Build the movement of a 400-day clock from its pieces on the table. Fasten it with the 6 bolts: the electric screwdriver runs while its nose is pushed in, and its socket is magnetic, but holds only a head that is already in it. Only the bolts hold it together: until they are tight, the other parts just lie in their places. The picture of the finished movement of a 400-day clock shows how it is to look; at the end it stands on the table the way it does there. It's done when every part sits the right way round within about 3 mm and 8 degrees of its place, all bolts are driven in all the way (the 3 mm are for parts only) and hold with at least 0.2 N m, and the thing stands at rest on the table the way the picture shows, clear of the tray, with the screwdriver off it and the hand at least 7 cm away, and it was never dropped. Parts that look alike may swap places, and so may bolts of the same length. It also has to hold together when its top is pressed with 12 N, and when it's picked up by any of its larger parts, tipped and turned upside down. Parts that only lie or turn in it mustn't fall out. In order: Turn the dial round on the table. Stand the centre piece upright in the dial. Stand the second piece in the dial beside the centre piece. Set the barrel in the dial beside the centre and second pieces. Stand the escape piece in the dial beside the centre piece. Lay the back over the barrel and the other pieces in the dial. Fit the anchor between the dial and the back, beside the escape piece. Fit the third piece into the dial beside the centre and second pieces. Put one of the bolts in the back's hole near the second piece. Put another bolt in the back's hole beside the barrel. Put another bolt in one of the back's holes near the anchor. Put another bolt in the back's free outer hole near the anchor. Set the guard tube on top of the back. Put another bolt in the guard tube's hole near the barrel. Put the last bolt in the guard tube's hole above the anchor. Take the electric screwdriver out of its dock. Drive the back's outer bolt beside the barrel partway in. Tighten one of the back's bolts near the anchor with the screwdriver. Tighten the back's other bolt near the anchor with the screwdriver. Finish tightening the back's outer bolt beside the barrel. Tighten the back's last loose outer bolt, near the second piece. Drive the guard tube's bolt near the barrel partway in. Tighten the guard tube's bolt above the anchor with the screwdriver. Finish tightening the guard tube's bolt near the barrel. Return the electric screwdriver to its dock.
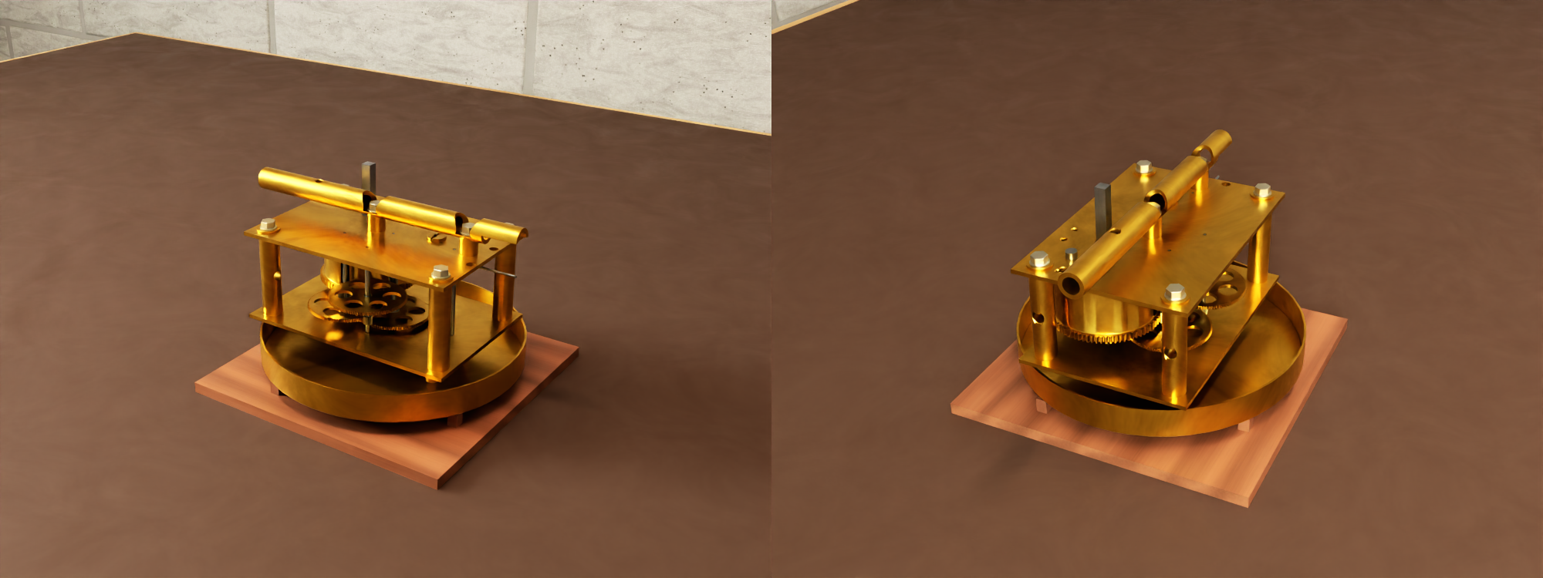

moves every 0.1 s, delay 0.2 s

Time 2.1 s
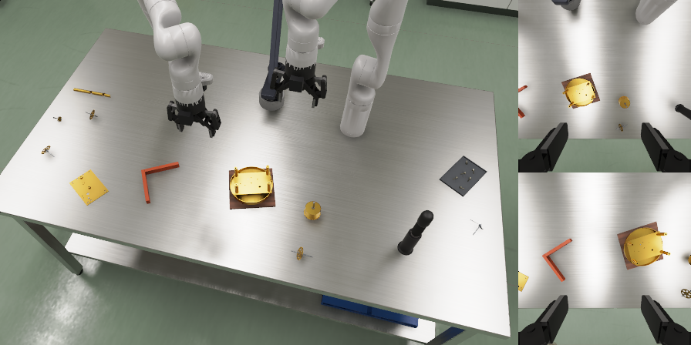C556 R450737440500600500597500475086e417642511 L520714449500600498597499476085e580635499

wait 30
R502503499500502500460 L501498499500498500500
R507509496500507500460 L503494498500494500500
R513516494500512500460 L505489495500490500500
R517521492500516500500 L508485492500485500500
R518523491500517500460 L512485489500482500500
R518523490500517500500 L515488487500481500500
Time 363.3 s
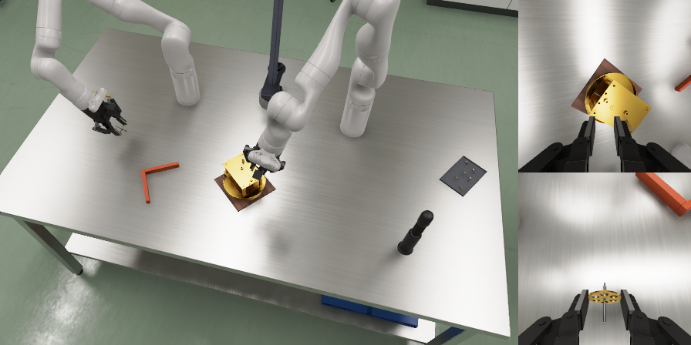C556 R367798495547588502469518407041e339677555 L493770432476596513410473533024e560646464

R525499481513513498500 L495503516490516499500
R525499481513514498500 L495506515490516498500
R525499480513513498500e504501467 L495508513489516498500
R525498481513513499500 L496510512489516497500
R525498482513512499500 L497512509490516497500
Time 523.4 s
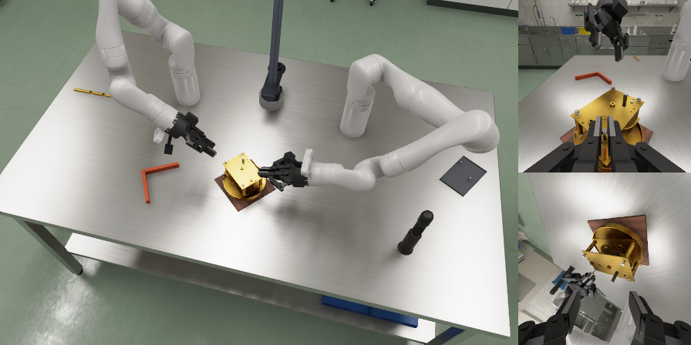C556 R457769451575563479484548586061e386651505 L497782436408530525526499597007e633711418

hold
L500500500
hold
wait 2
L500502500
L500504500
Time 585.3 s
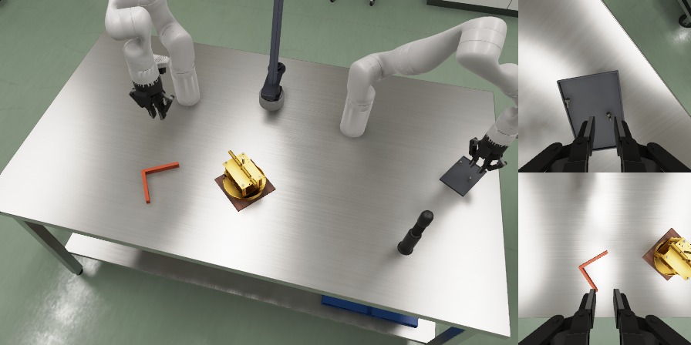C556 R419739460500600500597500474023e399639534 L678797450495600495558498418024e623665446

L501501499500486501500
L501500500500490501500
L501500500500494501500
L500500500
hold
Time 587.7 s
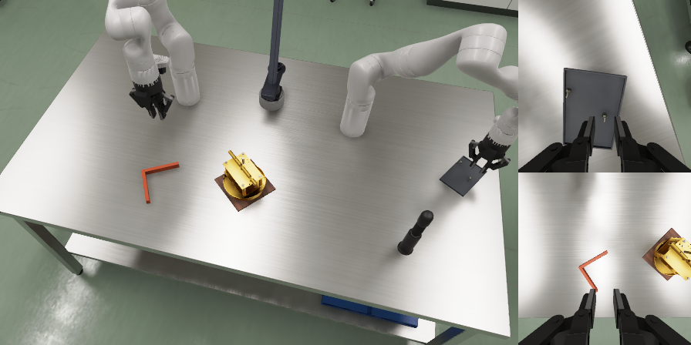C556 R419739460500600500597500474023e399639534 L679797450495600493577500436021e624667443

L500516499500504500500
L500516499500504500500
L499515499
L500510500
L499507500
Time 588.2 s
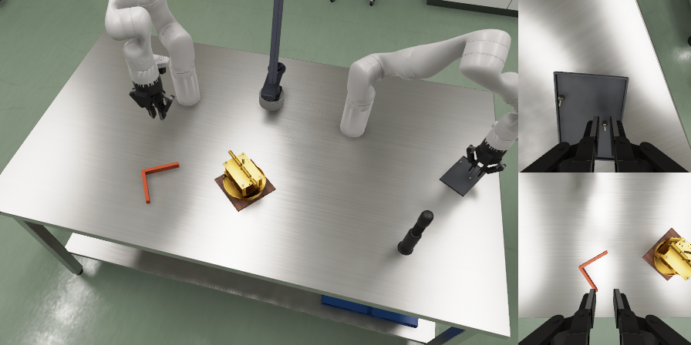C556 R419739460500600500597500474023e399639534 L679803450494600494573500432013e627670442

L500503500
hold
hold
hold
hold
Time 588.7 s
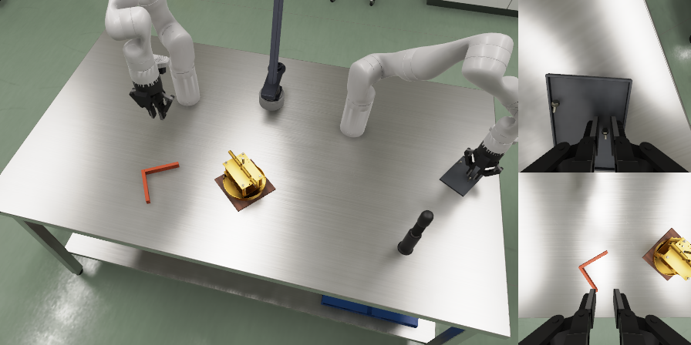C556 R419739460500600500597500474023e399639534 L679807450494600494573500432013e629672441

hold
hold
L500500500500500500486
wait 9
Le506493512
hold
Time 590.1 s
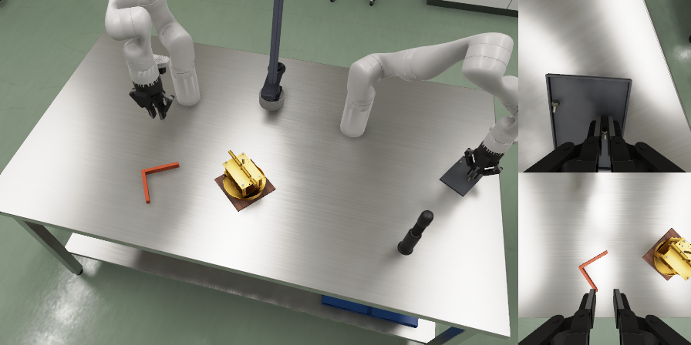C556 R419739460500600500597500474023e399639534 L679807450494600494573500432006e629672441

hold
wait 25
R500500499500501500538 L500499500
R500498495500505498500 L500493500
R501496491500510497500 L499486500500501500500
R501494488499514496500 L496479499500504501500
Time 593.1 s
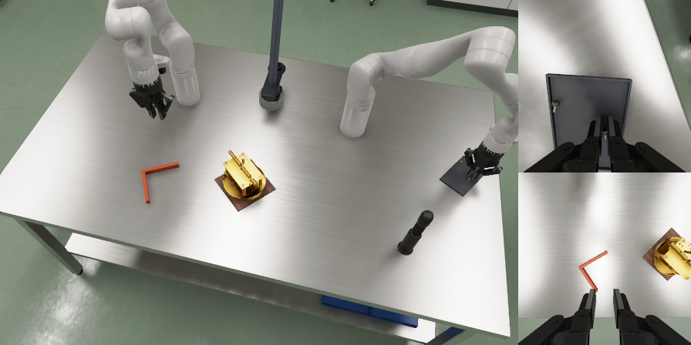C556 R419739460500600500597500474023e399639534 L679807450494600494573500432006e630670444

R502493486499516496500 L491477499501508502500
R502494485500518495500 L487475499501513503500
R503494484501518495500 L484476500501516504500
R503494485501517494500 L481476500501518504500
R504493485500517495500 L479477500501519505500
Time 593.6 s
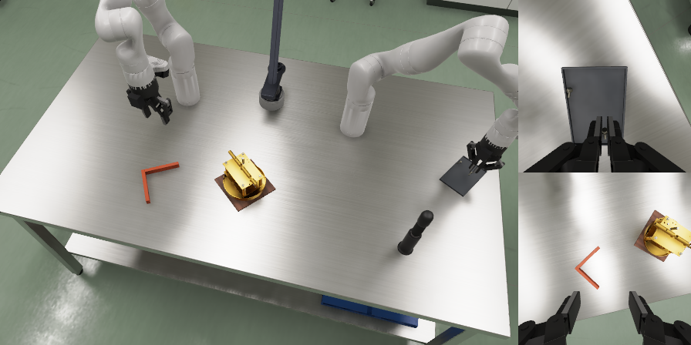C556 R419736453506600499587494451061e397640530 L676796450492600495565502424006e624663447

R505494485501517495500 L478479500501519505500
R507493484501517494500 L477481500500519505500
R507495485502518494500 L476481499500519505500
R508495485502518494500 L476482500500518505500
R510496486502517495500 L475482500500518506500
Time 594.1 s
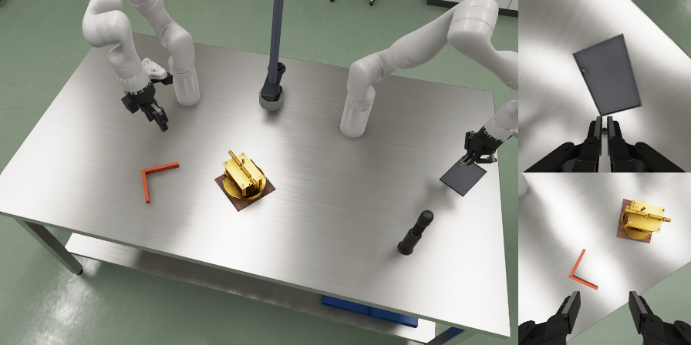C556 R422733445516599497566488426061e394641525 L665785449483599500535506407006e617656453

R510497487502517495500 L473483499499518506500
R512498488502516494500 L473485499499518506500
R511499488503517494500 L472486500498518506500
R513499489503517494500 L472486500498518507500
R514501490504517494500 L472486500498518507500
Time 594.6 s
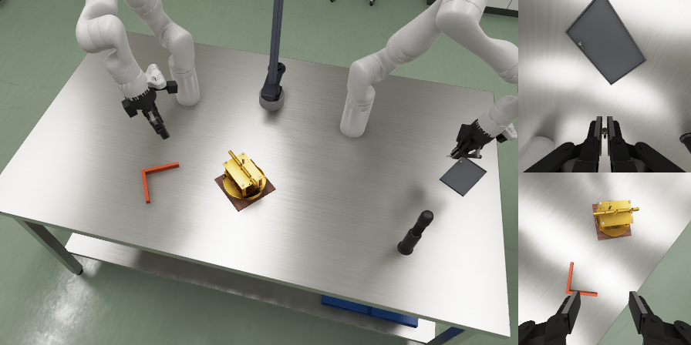C556 R426731438524597496538486409061e394643520 L652776449475597505503506400006e610650459

R515503492504517494500 L472488499498518507500
R515504492504517494500 L471489500498518507500
R516506494504517494500 L471489499497517507500
R515508495505517493500 L470489499496517507500
R516508497505516493500 L470489500496517507500
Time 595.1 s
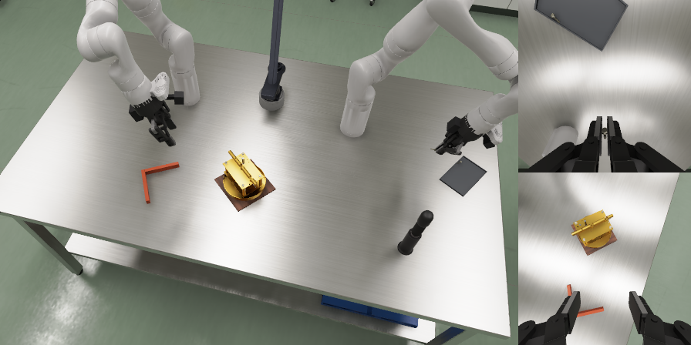C556 R434732433533594494507491401061e394644516 L637769448467594511469500405006e605646465

R514508498505516493500 L470490500496517507500
R515509500506517493500 L470491499496517508500
R514510500506516494500 L471492499496517508500
R513510501506515494500 L470493499495517508500
R512510502506514494500 L470493499495516508500
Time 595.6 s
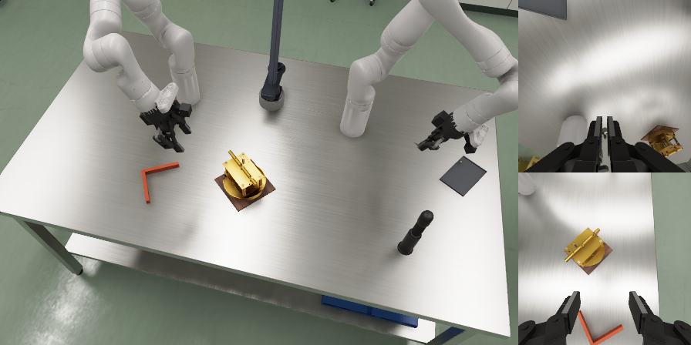C556 R441737432542591492476503403061e395644514 L621764448460590516442488419006e601643470

R512511503506515493500 L470494499495516509500
R512512504507515493500 L471494499495516509500
R510513503507516493500 L470494499494516509500
R510513504508516493500 L470494500494515509500
R510513505508515493500 L469495500493515509500
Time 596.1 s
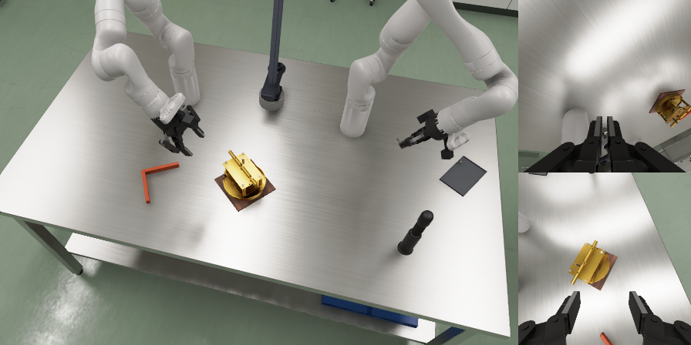C556 R448743433549586491452518414061e395644513 L606760447452585521424472442006e598642473

R510513505508515493500 L469496499493515509500
R509513505509515493500 L469496500493515509500
R508513506509514493500 L469496500493515510500
R508513506509514493500 L469496500493515510500
R508513506509514493500 L469497500493515510500
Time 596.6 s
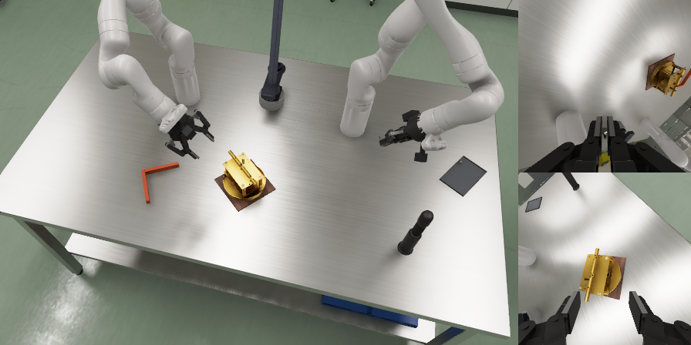C556 R453750436557581489434537435061e394645512 L589758446446580526417454469006e596641474

R507513506509514493500 L469497500492514510500
R507513507510513493500 L470498500492513510500
R507514507510513492500 L470498499492513510500
R507514507510514492500 L469498499491514511500
R507514507511514493500 L469498499491514511500
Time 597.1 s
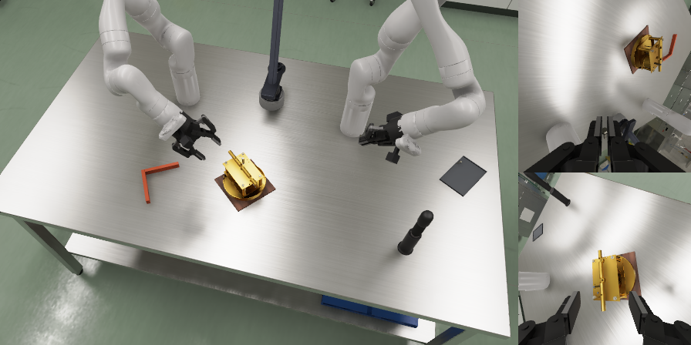C556 R457757439564576488426555461061e392647510 L573756446440574530422438499006e595641473

R506514507511513493500 L469499499491513511500
R506515507511513492500 L470499499491512511500
R505514507511512492500 L470499500491511511500
R506514507512512492500 L470500500491511511500
R505514507512512492500 L470501500491511511500
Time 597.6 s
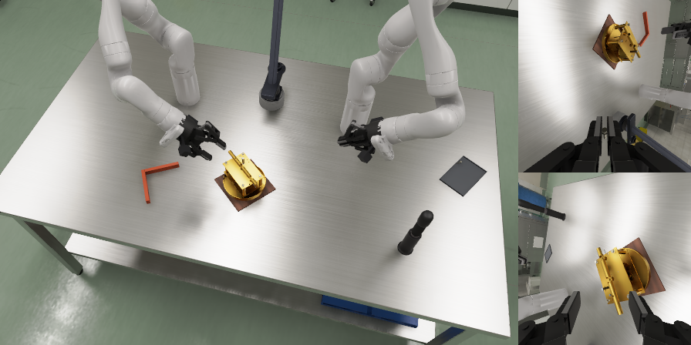C556 R460765443571569485429570492061e387651505 L556755445435567535438426528006e595642470

R505515509512512492500 L471501500490511511500
R505514508512511493500 L471501500490511511500
R505514508512511493500 L470501499490511511500
R504512506511510493500 L470501499490510511500
R503509505508507495500 L471502499490510511500
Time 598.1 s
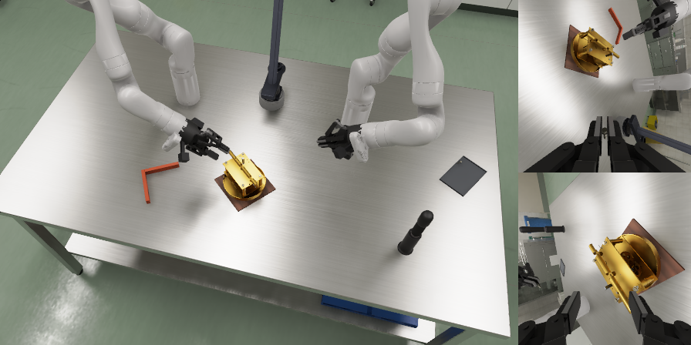C556 R464772448577562485441578523061e379658499 L541756445430561538462423552006e595645464

R502505503504504497500 L471503500490510511500
L471503499489509512500
L471503499489509512500
L471503500489509512500
L471504499489509512500
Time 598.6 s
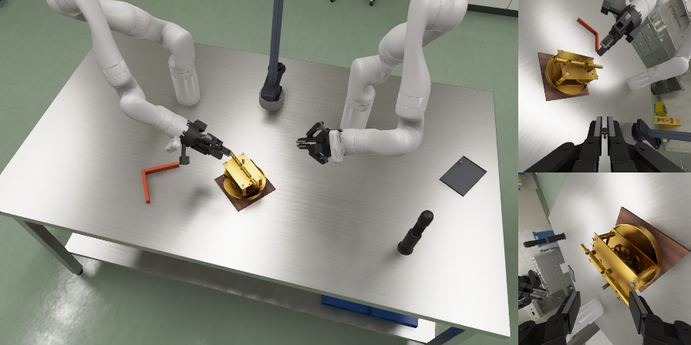C556 R465776450579558483451578538061e373663495 L525757445426554541488430570006e595649455

L471506499489508512500e496513479
L471507499489508512500
L470506499489508512500
L471506499488507513500
L472508500488507513500
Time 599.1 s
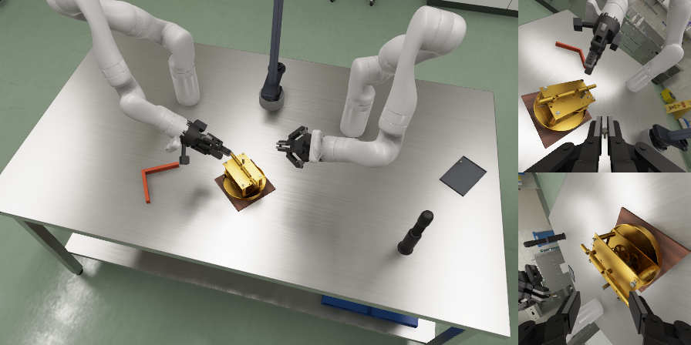C556 R465776450579558483451578538061e374663495 L509759445423546544515446583006e594656444

L472510499488507513500
L472510499488507513500
L472510500488506513500
L474512499488505512500
L476514499489505512500
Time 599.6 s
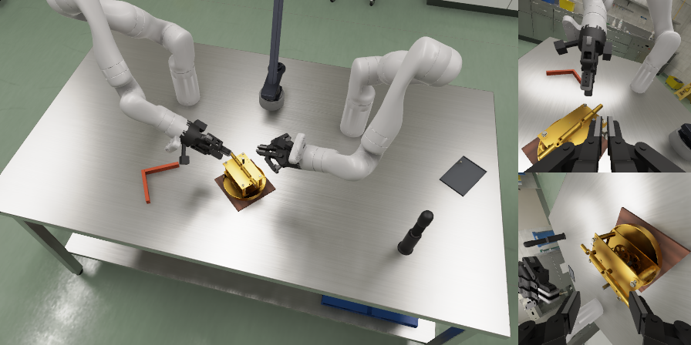C556 R465776450579558483451578538061e374663495 L494764444420537546537470588006e592668430

L479516500490505511500
L483516499492504509500
L490517499495502505500
L496516499
L499514500499500500500
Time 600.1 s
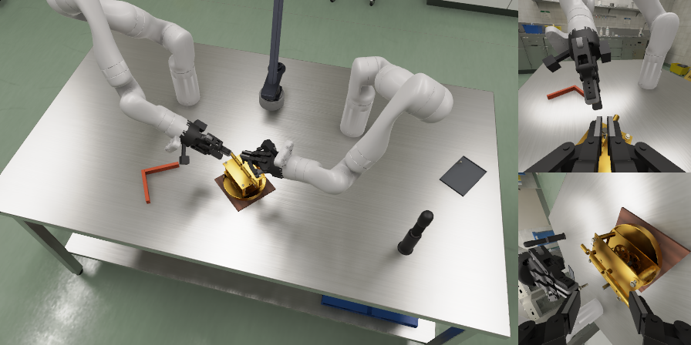C556 R465776450579558483450578538061e374663495 L482771444417530548549496587006e590683418

L500509500
L500505501
L500503500
hold
hold
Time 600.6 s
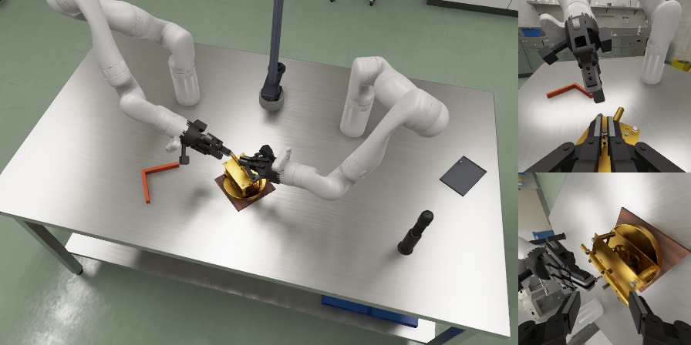C556 R465776450579558483451578538061e374663495 L481777444417529548550499587006e590689414

hold
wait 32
L500502500
L500503500
L500504499
L500504499
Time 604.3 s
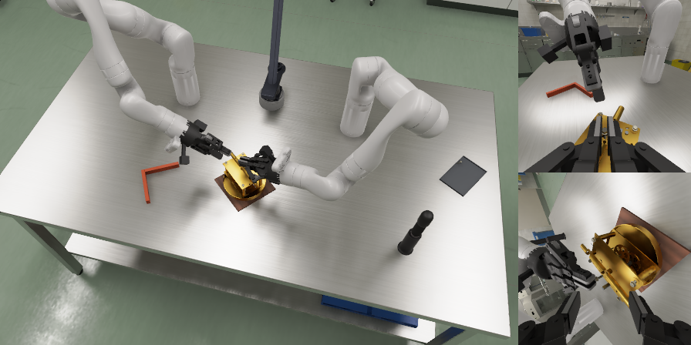C556 R465776450579558483451578538061e374663495 L481778444417530548550499587006e590690414

L500504499
L500503500
hold
hold
hold
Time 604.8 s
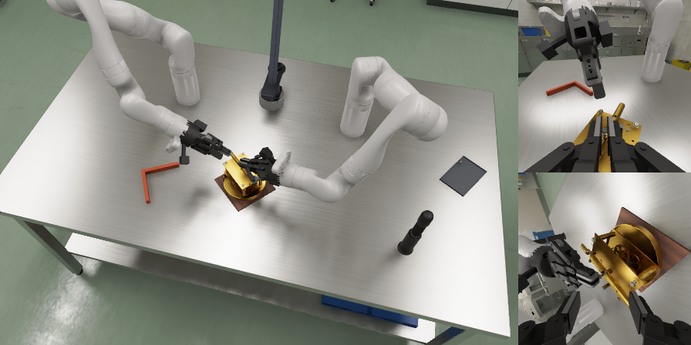C556 R465776450579558483451578538061e374663495 L481780444417530548550499587006e590691413

hold
Le515510496
hold
hold
hold
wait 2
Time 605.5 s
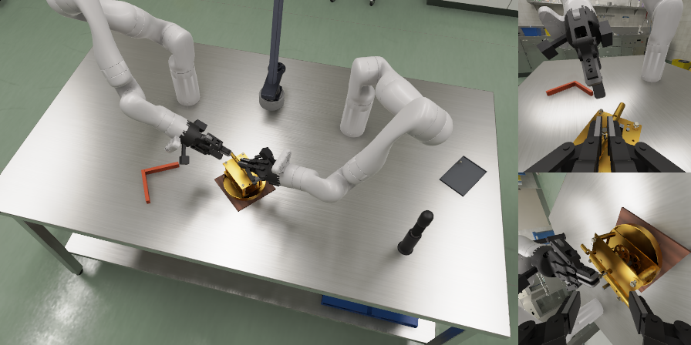C556 R465776450579558483451578538061e374663495 L481780444417530548550499587006e594694412

hold
hold
L500502500
L500504500
hold
hold
L500500500
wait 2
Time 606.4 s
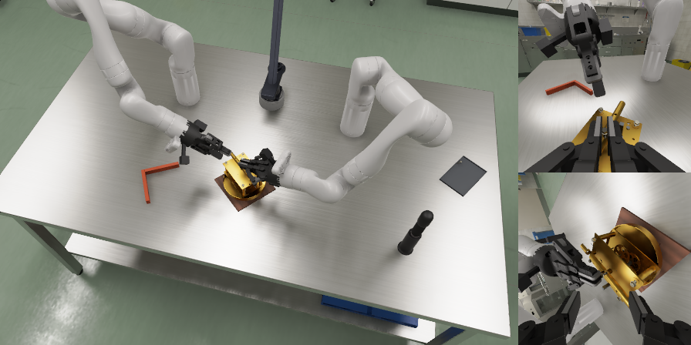C556 R465776450579558483451578538061e374663495 L481781444417529548550499587006e594695412

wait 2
L500501500
hold
L500501500500500500514
L500500500500500500507
hold
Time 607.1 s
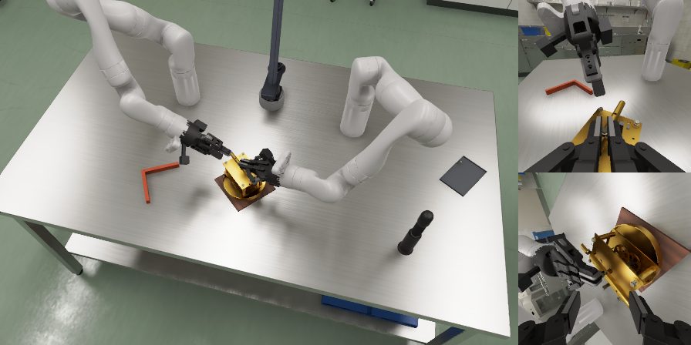C556 R465776450579558483451578538061e374663495 L481781444417530548550499587006e594695411

L500500500
hold
hold
hold
hold
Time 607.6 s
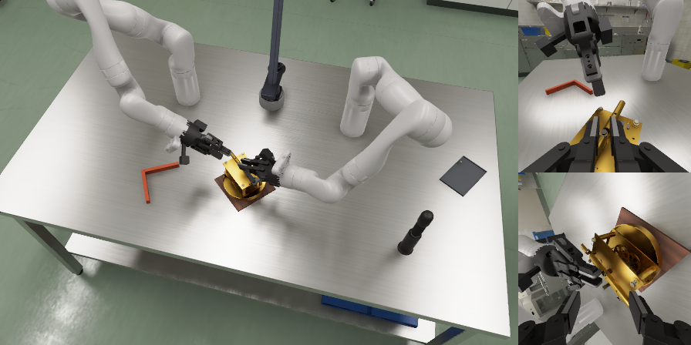C556 R465776450579558483451578538061e374663495 L481781444417530548550499587013e594695411

hold
hold
Le519515496
hold
hold
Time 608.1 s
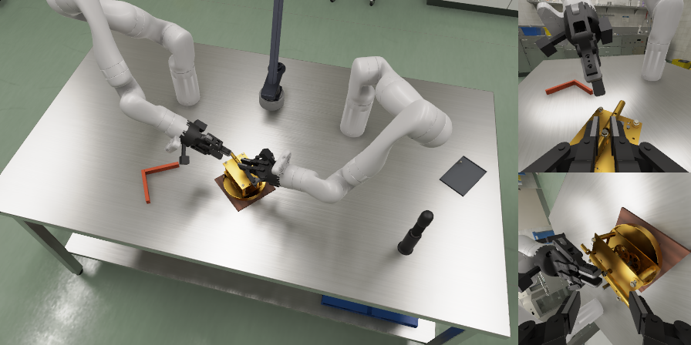C556 R465776450579558483451578538061e374663495 L481781444417530548550499587013e594695411

hold
hold
hold
hold
hold
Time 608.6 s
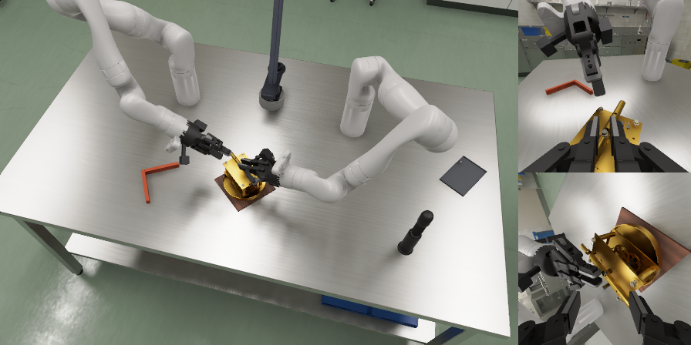C556 R465776450579558483451578538061e374663495 L481781444417530548550499587013e598699410

hold
hold
hold
hold
hold
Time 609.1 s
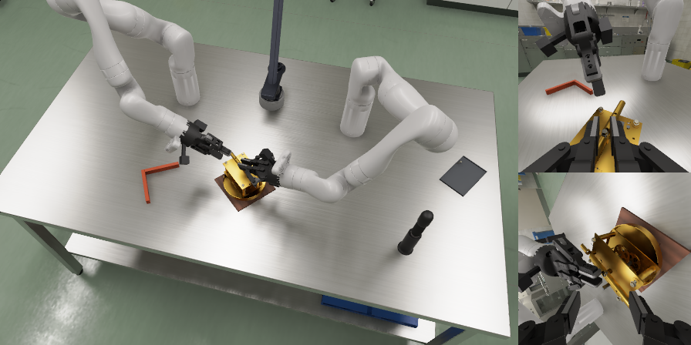C556 R465776450579558483451578538061e374663495 L481781444417530548550499587013e598699410

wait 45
L500499500
L500497500
L500491500
L501484500
L505482500502499498511
L512486501505497494500
L519493502508496491500
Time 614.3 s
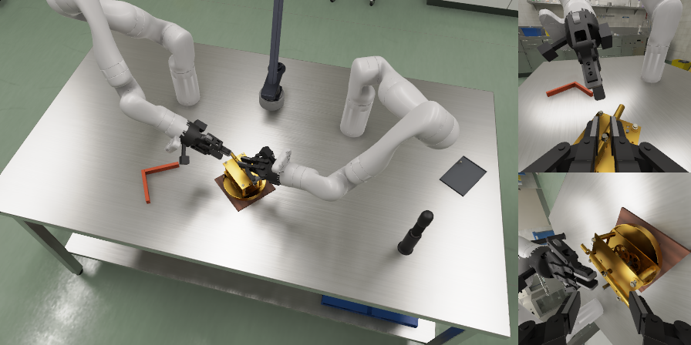C556 R465776450579558483451578538061e374663495 L481777444417530548550499587013e599696412

L525498502510495489500
L528502503511495487500
L528503503512495487500
L528504503512494487500
L529505502511494487500
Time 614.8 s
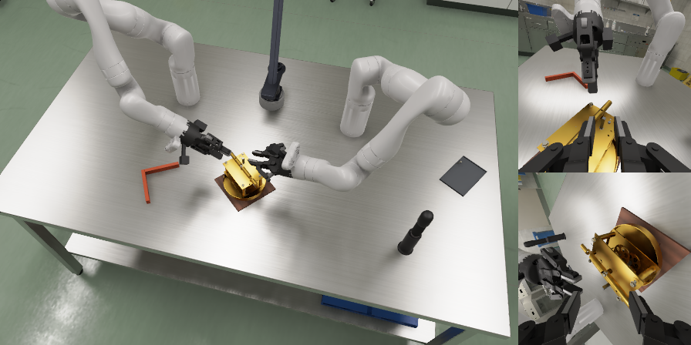C556 R465776450579558483451578538061e373663495 L491774445419536546541479589024e601683420

L528504504511494487500
L528504504511493487500
L528504503511493487500
L529504502511492487500
L529504503511492487500e494481517
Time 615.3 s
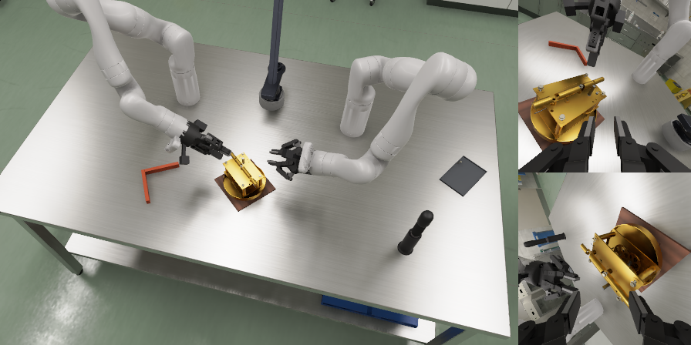C556 R465776450579558483451578538061e373663495 L506776446423545545522452585024e602672428

L529504503510492487500
L528504504510492487500
L528504504510491487500
L528503503510491487500
L529503503510491487500
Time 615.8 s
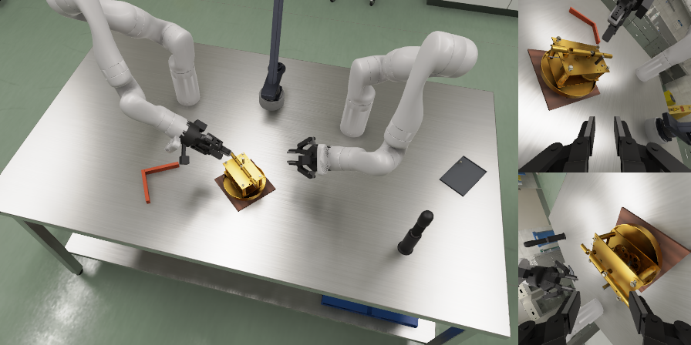C556 R465776450579558483451578538061e374663495 L522778448427553543496434575024e601663437

L529504503510491487500
L529504503510491487500
L528504502509490488500
L528504502508489488500
L529504503509489488500
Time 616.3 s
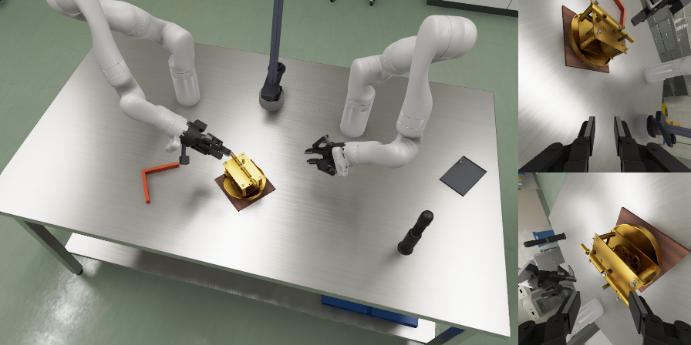C556 R465776450579558483451578538061e374663495 L537780450433562541468426559024e600657444

L529503503509489487500
L530504503508489487500
L529504503508489488500
L529504502508488488500
L528503503508488488500
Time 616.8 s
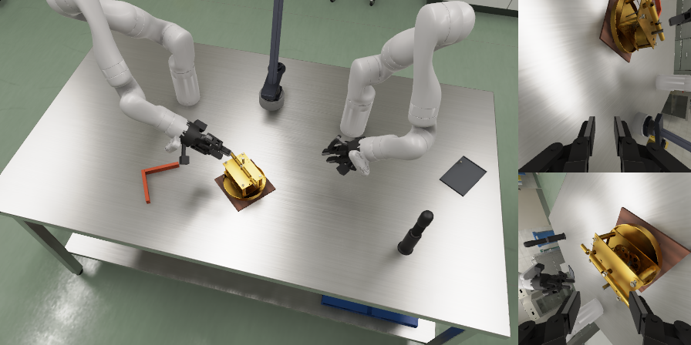C556 R465776450579558483451578538061e374663495 L552782451439569538442428538024e599653450

L528503503507487489500
L528504503507487489500
L528505502507487488500
L528504502507488488500
L528504502506488489500
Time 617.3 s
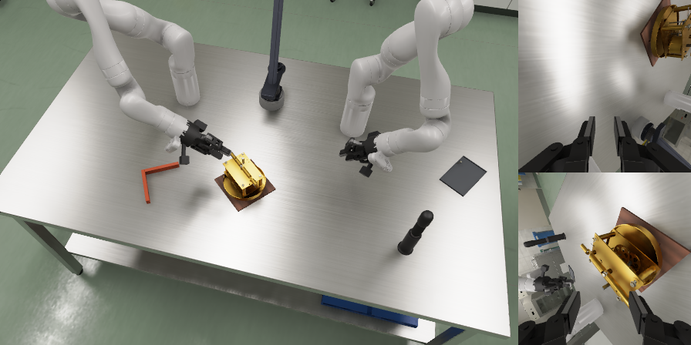C556 R465776450579558483451578538061e373663495 L567784453445576534422438512024e599650454

L529504502506487489500
L529504503506486489500
L528503503505486489500
L528503503505486490500
L528504503505486490500
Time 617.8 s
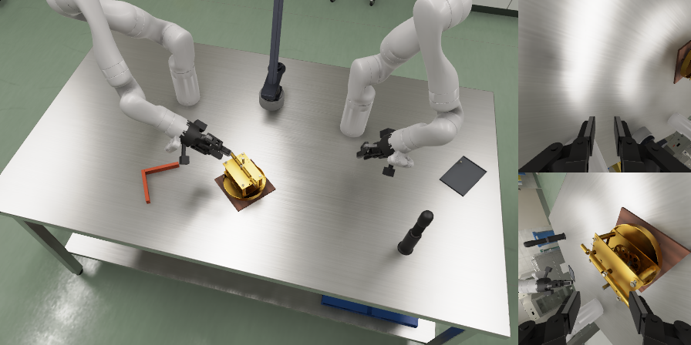C556 R465776450579558483451578538061e374663495 L583786454452582531412455485024e598649456

L529504502505485489500
L529504503505485489500
L529503502504485490500
L529503503504485491500
L529503503504485490500
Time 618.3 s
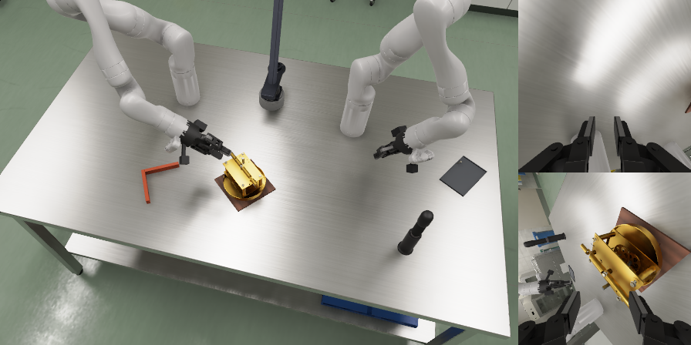C556 R465776450579558483451578538061e374663495 L598788456460588527413473457024e598648458

L529504503503484490500
L529504503503484490500
L530503503503484491500
L529503502503484491500
L529503502502484491500
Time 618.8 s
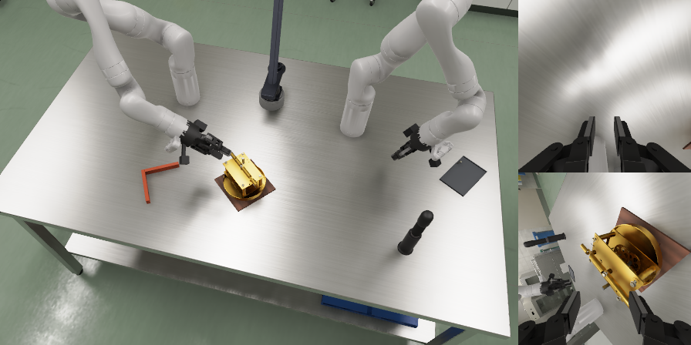C556 R465776450579558483451578538061e374663495 L613789458468592522427490433024e599648458

L529503503502484491500e501503494
L529503504501484491500
L529503503501484492500
L530503503501483492500
L530503503501483492500
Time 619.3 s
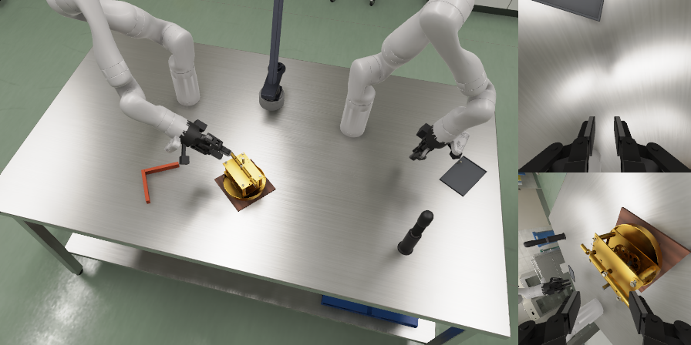C556 R465776450579558483451578538061e374663495 L628791460477596517449503414024e601650455

L529503503500483492500
L529503503500483492500
L530504504499483492500
L529504503499483492500
L529503503499483493500
